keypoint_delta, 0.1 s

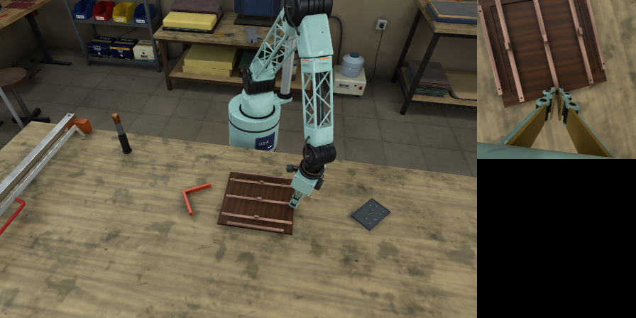R 236 1085 836, -11 98 13, 52 -5 85, 6. Base. Camera 1120, 0 70 71, 100 0 0

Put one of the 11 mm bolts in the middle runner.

R500500501496501493504500507
